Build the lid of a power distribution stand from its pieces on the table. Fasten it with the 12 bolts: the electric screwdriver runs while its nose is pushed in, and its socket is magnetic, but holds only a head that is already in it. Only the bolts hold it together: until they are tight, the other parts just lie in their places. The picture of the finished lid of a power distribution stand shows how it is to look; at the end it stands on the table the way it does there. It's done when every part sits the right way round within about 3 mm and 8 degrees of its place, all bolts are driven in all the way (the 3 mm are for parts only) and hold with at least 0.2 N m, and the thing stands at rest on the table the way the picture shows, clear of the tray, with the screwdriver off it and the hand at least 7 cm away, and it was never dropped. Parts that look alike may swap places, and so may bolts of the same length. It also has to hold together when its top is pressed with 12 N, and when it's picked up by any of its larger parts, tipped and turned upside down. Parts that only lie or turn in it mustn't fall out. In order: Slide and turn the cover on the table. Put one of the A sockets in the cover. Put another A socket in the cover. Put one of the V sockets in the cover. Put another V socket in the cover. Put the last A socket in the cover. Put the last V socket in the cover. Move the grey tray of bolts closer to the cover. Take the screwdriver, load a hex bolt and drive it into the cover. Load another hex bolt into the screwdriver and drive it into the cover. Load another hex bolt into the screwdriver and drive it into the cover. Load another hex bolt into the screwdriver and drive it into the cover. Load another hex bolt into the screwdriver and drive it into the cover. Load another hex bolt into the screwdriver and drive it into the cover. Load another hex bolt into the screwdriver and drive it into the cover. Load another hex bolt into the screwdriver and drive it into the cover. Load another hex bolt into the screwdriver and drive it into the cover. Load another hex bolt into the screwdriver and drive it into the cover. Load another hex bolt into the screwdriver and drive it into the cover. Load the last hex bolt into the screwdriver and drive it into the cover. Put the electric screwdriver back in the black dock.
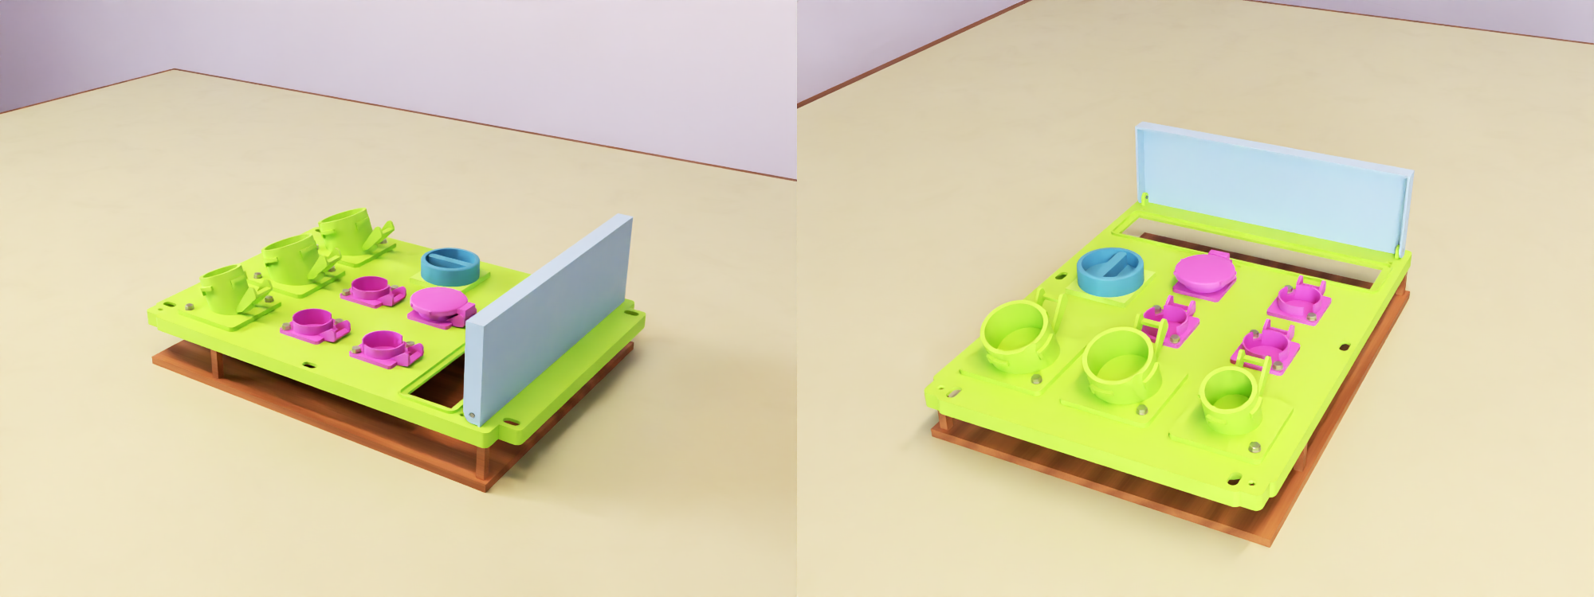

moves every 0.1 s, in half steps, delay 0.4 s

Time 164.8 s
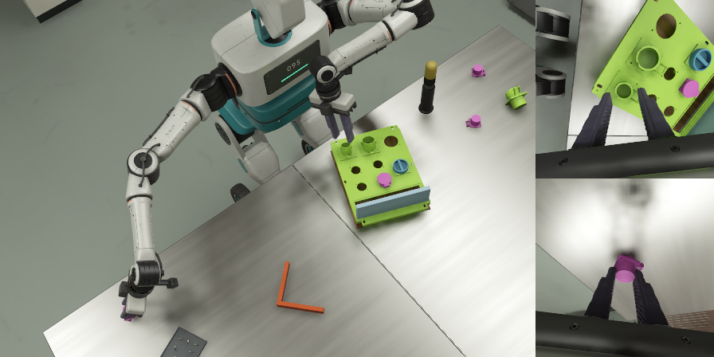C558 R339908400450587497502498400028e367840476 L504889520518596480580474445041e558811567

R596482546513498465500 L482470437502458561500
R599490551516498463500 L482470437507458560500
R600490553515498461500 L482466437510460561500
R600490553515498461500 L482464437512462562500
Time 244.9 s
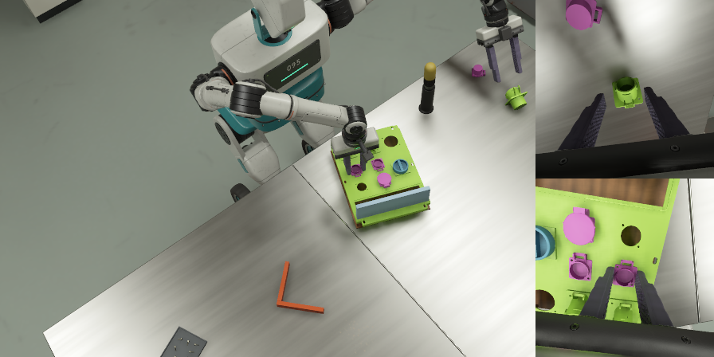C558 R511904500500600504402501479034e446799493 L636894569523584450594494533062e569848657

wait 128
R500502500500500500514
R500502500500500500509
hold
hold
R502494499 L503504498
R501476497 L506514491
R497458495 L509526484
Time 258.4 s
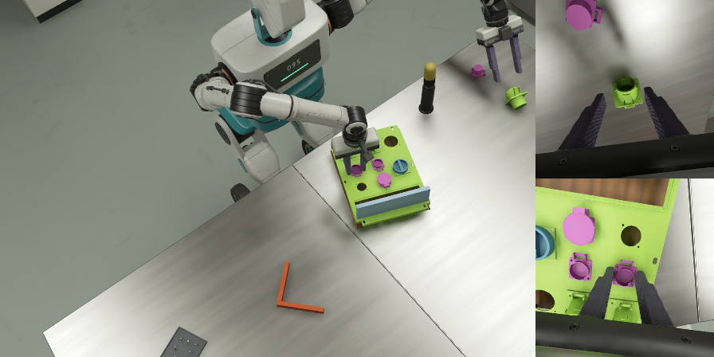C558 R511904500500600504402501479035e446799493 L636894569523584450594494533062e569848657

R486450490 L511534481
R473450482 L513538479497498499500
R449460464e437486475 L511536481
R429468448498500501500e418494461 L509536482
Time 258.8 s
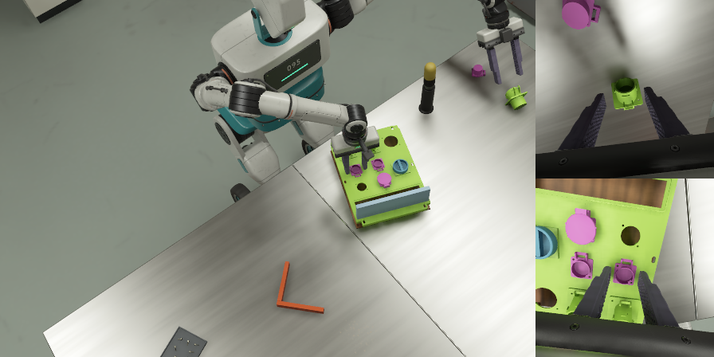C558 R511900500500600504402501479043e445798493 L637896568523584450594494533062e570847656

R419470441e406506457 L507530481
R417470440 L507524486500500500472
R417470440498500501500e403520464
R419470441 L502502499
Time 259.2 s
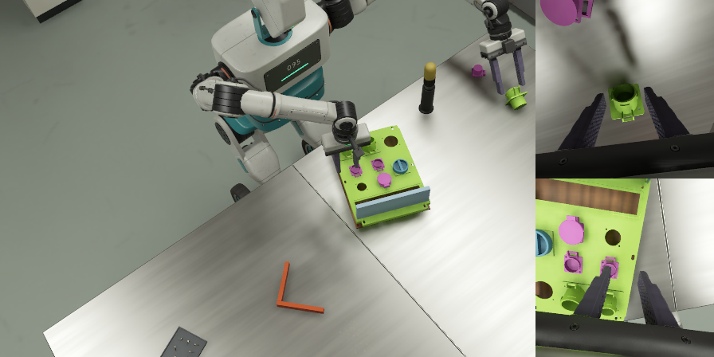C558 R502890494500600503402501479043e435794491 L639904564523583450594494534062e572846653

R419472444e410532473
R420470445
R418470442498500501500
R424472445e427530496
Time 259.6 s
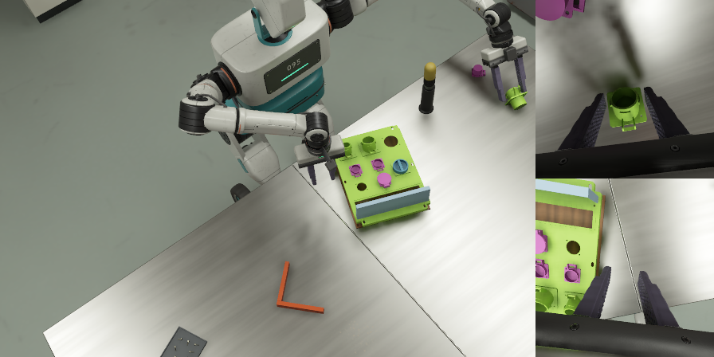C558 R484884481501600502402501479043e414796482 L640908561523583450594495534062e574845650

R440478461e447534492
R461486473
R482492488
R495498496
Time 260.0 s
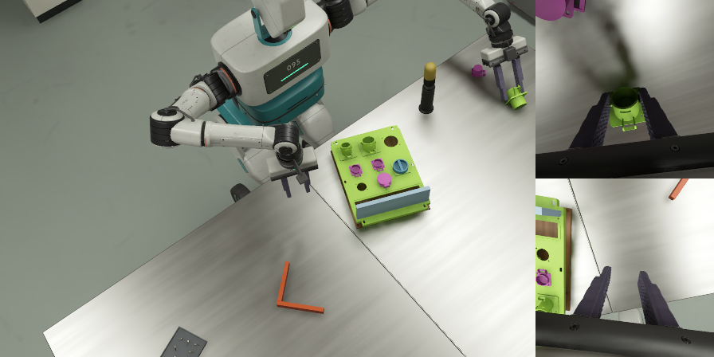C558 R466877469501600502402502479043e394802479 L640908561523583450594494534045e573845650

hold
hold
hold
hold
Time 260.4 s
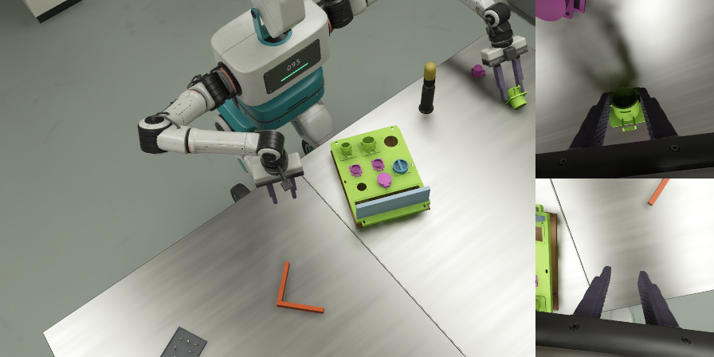C558 R459874464501600502402501479043e385807478 L640908561523583450594494534045e573845650

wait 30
L499496498
L496478498502500499500
L491458494503500501500
L473442489507502503500
L454438482512502504500
L438444479519502504500
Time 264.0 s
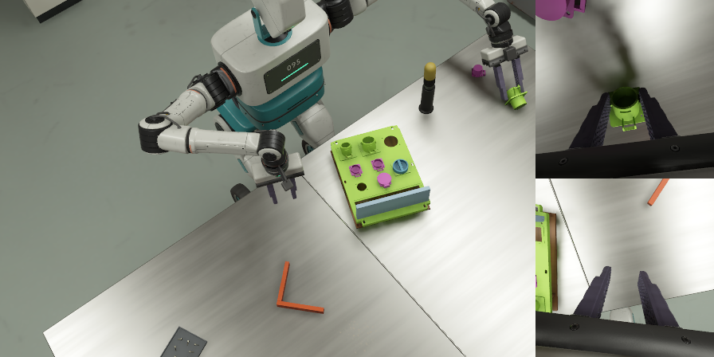C558 R459874464500600502402501479043e385807478 L640908561523583450594494534045e573845650

L423452475523502506500
L416458472524502508500e516466463
L415460470526504507500
L413462471526504507500
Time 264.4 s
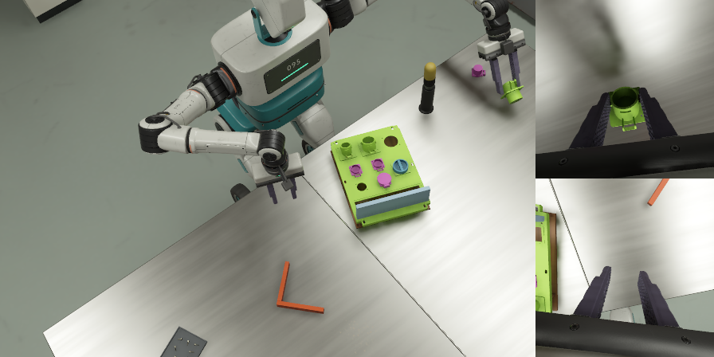C558 R459874464500600502402501479043e385807478 L633895558522587456594493533045e574844650

L412464472524504508500e513456443
L409468472524504508500
L409472472527502508500
L407478468527502508500
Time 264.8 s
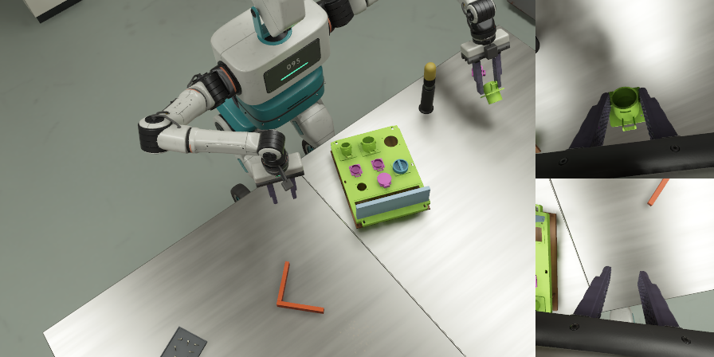C558 R459874464500600501402501479043e385806478 L615886553517595473595491530045e577837642

L406484467526504509500
L405490470527504511500e494456415
L406496471527504511500
L407504473526504509500
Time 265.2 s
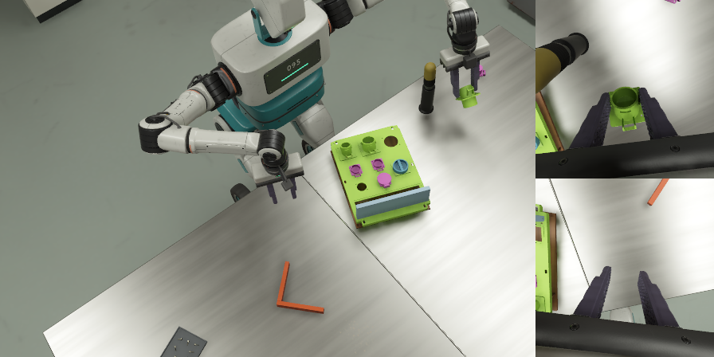C558 R459874464500600502402501479043e385807478 L597880547513599489596491527045e579827628

L407512473526502509500
L408516470526502509500
L408520470526504509500
L410520469526504509500e463498405
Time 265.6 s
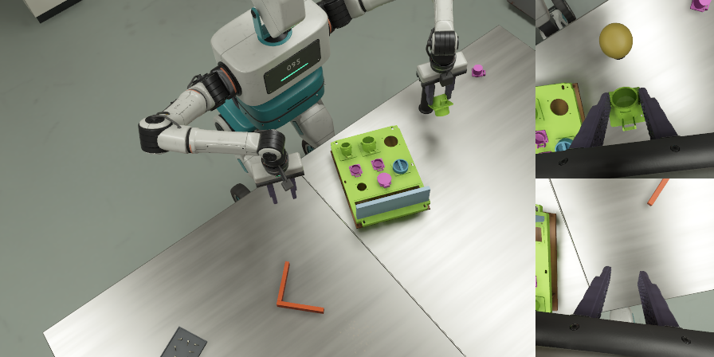C558 R459874464500600501402501479043e385807478 L574877540505599512597492522045e578818609

L415520470524502511500e454492410
L430520475518502509500e458492430
L450522483513502506500
L474528491507500503500
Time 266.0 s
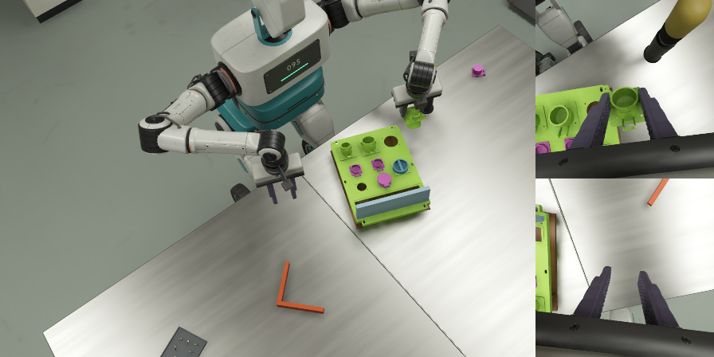C558 R459875464500600501402501479043e385807478 L553881534499595532598495518045e573816588

L492532496
L500520500
L500506500
hold
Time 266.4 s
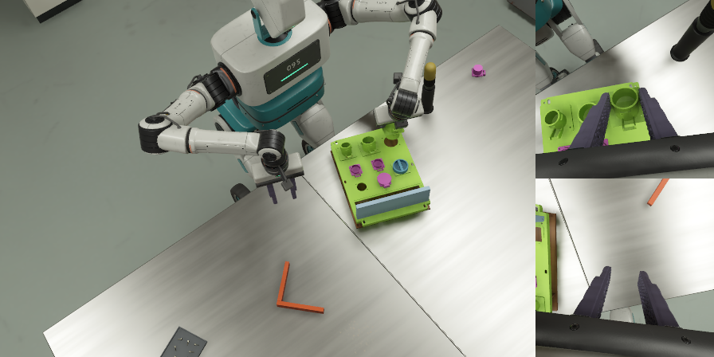C558 R459874464500600501402501479043e385807478 L540886529495589545599497516045e564815571

hold
hold
hold
hold
hold
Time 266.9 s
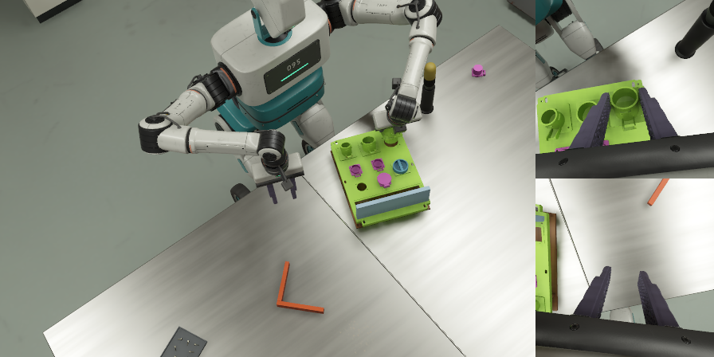C558 R459874464500600502402501479043e385807478 L539890529495589545599498516045e564818570

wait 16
L500502500
L502508499
L502512499
L502510499
L500510500
L500510500
L499508503
L500504507
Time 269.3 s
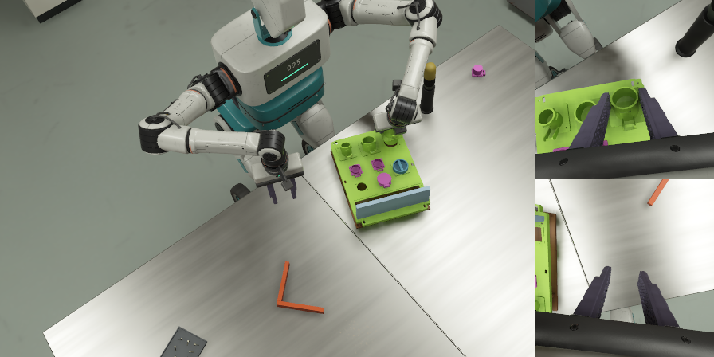C558 R459874464500600502402501479043e385807478 L540891529495589545599498516045e565818569

L500502507503500501500
L500500500511500502500
L501502494517500503500
R500500500 L501502494517500503500
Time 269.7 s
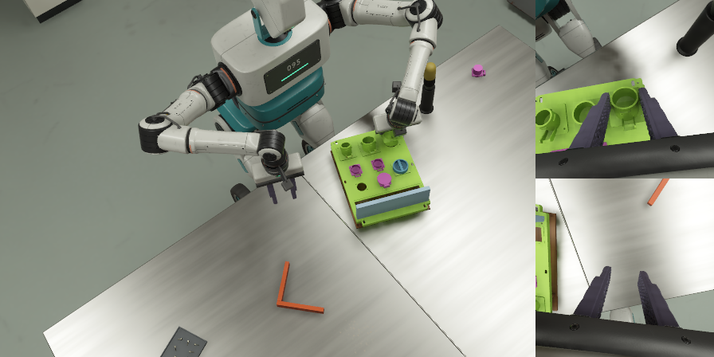C558 R459874464500600502402501479043e385807478 L539893529495589545599498516045e565819569

L501500494516500502500
L501502494513500501500
L501504494511500502500
L499504496508500502500
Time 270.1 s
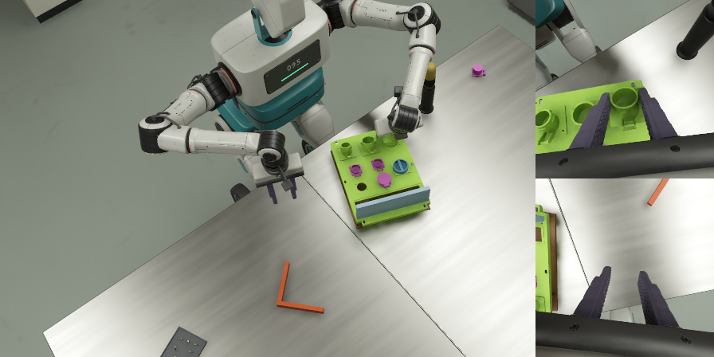C558 R459875464500600502402501479043e385807478 L540894529493585552599498516045e563821566

L501504497507500500500
L502506496504502499500
L502508496503500501500
L502510496503500501500
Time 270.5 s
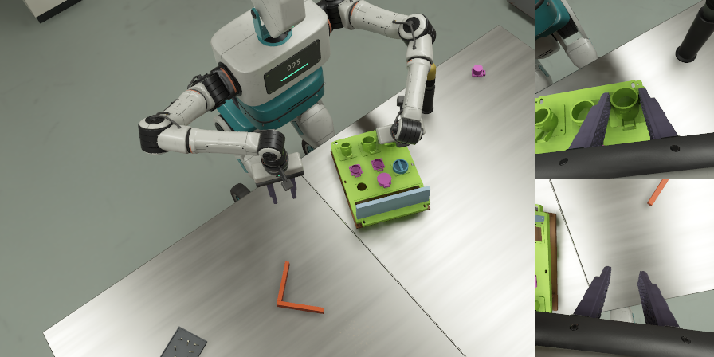C558 R459874464500600502402501479043e385807478 L540894528491579560599499516045e560825560

L501510497
L500512500
L500512500
L500510500
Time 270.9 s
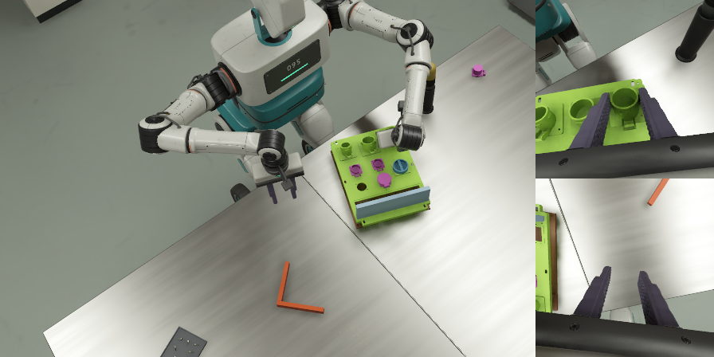C558 R459874464500600502402501479043e385807478 L540896527491577563599498516045e558828557

L500510500
L500510500
hold
hold
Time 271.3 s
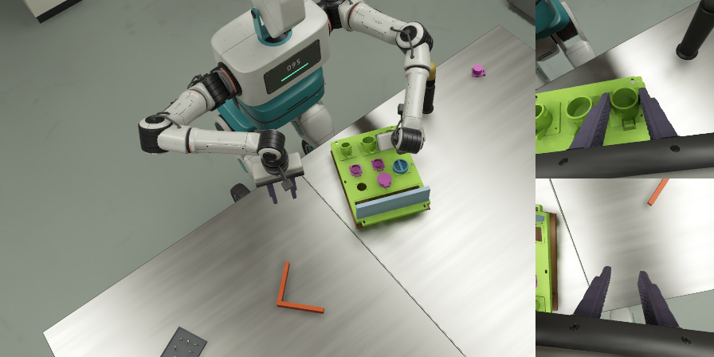C558 R459874464500600502402501479043e385807478 L540898527491577564599498516045e557829556

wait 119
L500504500500500500514
L500504500500500500509
hold
hold
L500502500
hold
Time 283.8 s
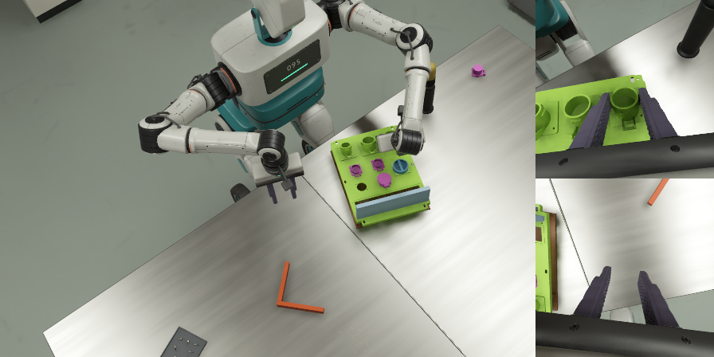C558 R459874464500600502402501479043e385807478 L540899527491577564599498516045e557830556

L501494497
L502482484
L504468473e475488481
L514460471498500501500e471474481
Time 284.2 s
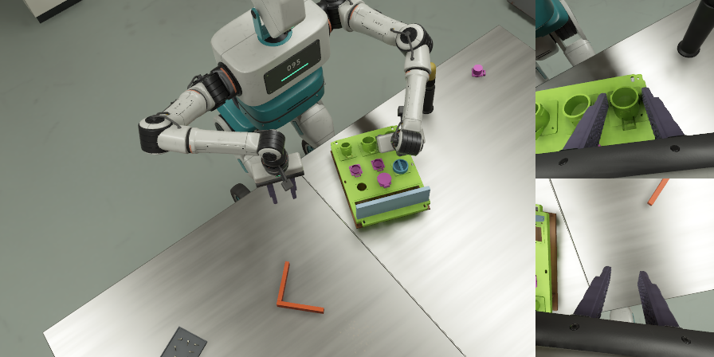C558 R459874464500600502402501479043e385807478 L540900527491577564599498516054e557830556

L533460478496502501490e477466491
L560468496491504501500
L582474510488504501500
L595478520486504500500
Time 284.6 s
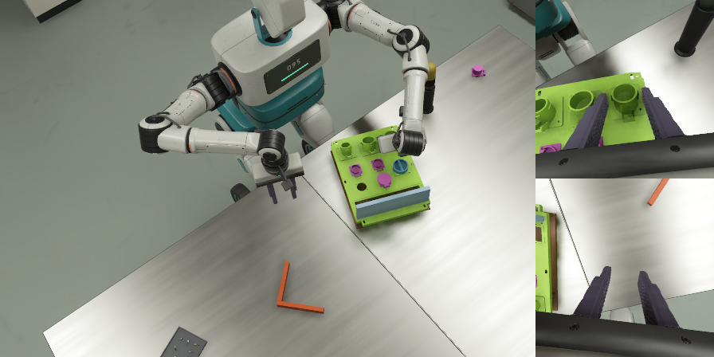C558 R459874464500600502402501479043e385807478 L541895523491577563599499516054e555829554

L597482529483506499500
L596484539483508499500e546472568
L592486547483508499500
L588490552483508499500
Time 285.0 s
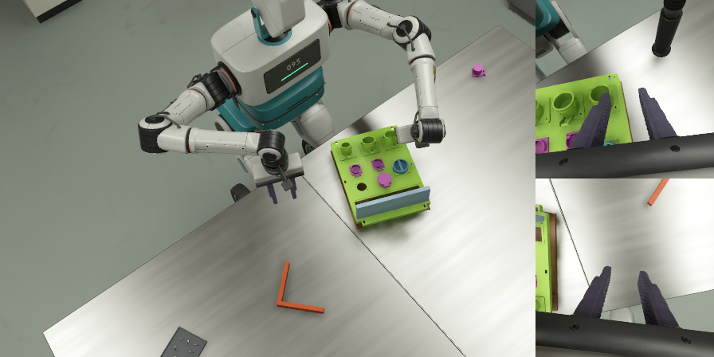C558 R459874464500600502402501479043e385807478 L553889522491580559599500514044e555823557

L585492556481508501500
L579496560481508501500
L574500564483508499500e532492594
L573502566482508498500
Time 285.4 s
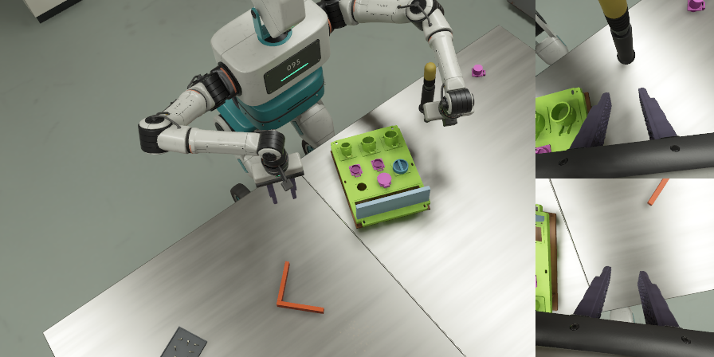C558 R459874464500600502402501479043e385807478 L576885532494588547600502508044e566818571

L575500565480508499500
L574504568480508499500
L569508571482508498500
L561516577483508497500
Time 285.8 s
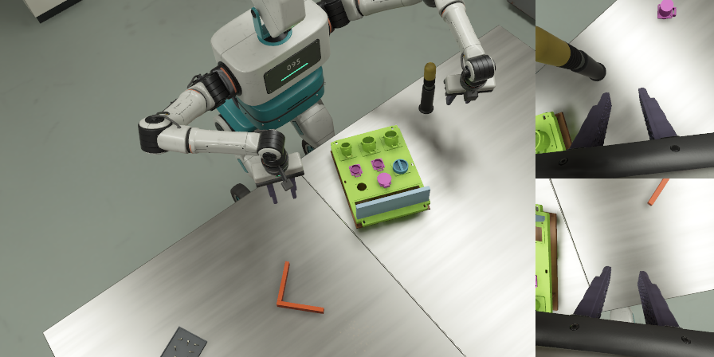C558 R459874464500600502402501479043e385807478 L591884543496593536600503502044e575816592

L551526579484508498500
L538538583484508498500
L526544586484508498500
L516550585486508497500
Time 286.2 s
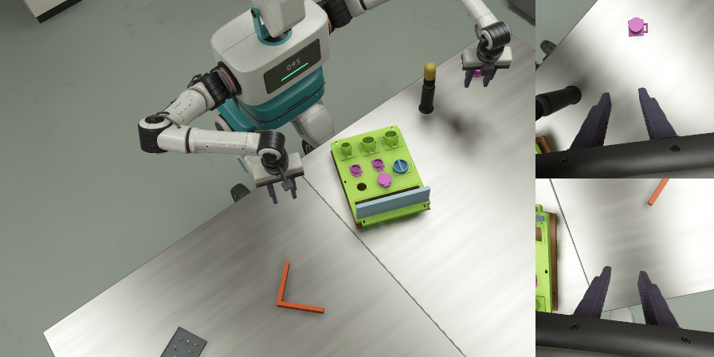C558 R459874464500600502402501479043e385807478 L609886561499598519600502495044e579819614

L512552579489506498500e476576586
L507542560492504498500
L504528543494502499500
L501510519
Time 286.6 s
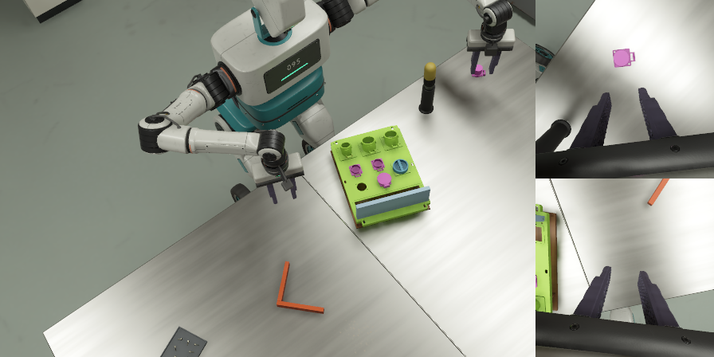C558 R459874464500600502402501479043e385807478 L617894579501600507599500488044e578830636

hold
L500500500
hold
hold
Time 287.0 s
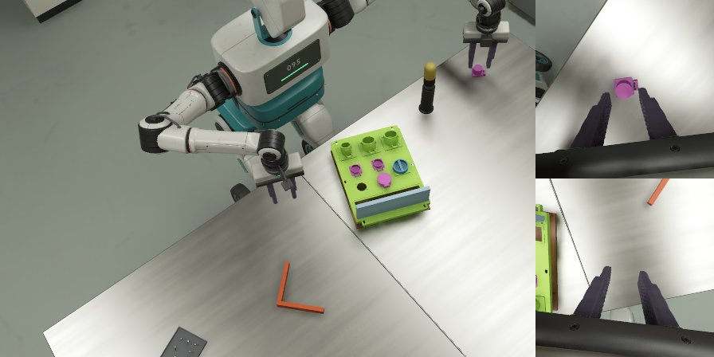C558 R459874464500600502402501479043e385807478 L618902591502600500599498485044e573843651

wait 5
L500512500
L499528503
L501534504498500501500
L502530503
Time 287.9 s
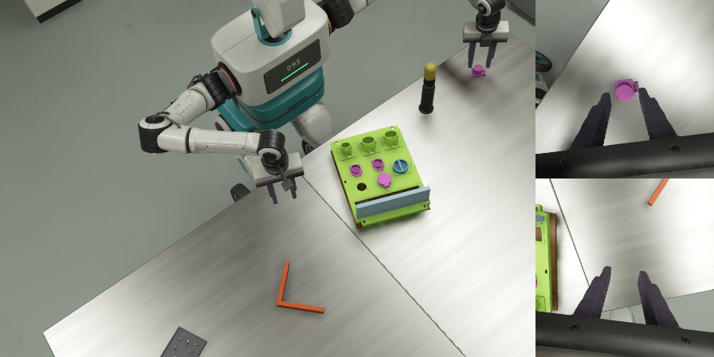C558 R459874464500600502402501479043e385807478 L618902591502600500599498486044e573844651

L503518501
L503508501
L500502500
L500500500500500500472
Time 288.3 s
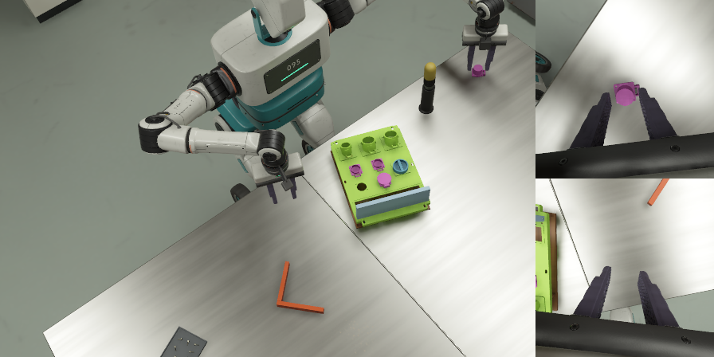C558 R459874464500600502402501479043e385807478 L618906592502600500599498486044e572845652

hold
hold
hold
hold
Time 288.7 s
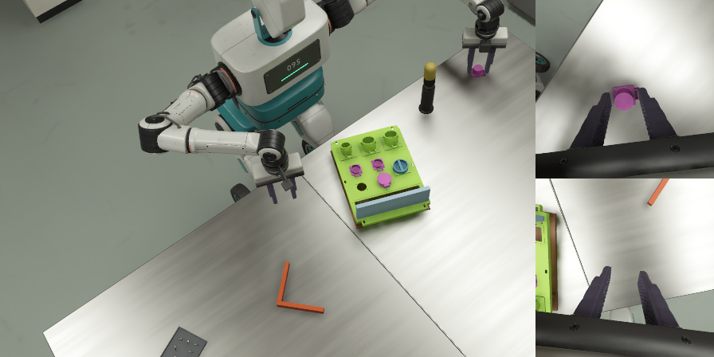C558 R459874464500600502402501479043e385807478 L619910592502600500599498486044e572845652

hold
hold
hold
hold
hold
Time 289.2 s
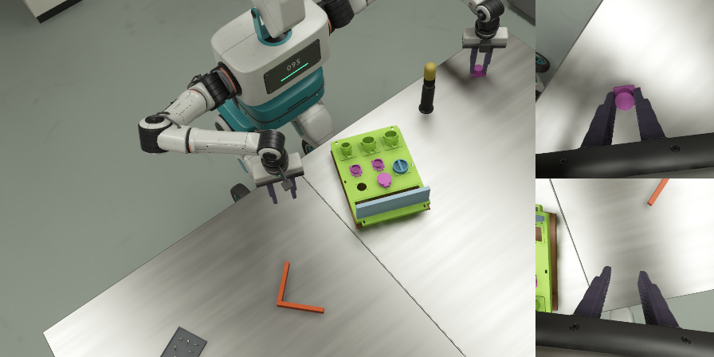C558 R459874464500600502402501479043e385807478 L619910592502600500599498486028e572845652

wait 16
R504500502500500500506 L500496500
R524498508506498491500 L498478497
R549496515513494484500 L493456490497500502500
R574496525521490474500 L480446470491506511500
R595492535529488464500 L466446448484510520500
R604488536531488460500 L452452424477514527500
R607486537530490458500 L443460408470516530500
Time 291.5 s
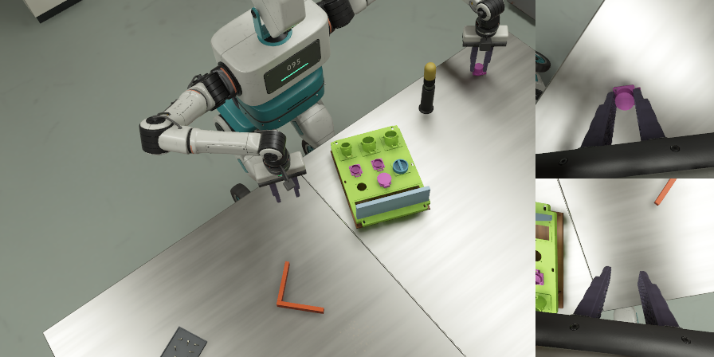C558 R463874465505600505403506478043e386807478 L619906591502600499599498486028e572845652

R609486538529490457500e527534479 L440466403466516532500
R608482536529490457500 L437464402465516533500e512480471
R607480534529490457500 L438462407462516533500
R606480533528492455500 L439460409461516531500
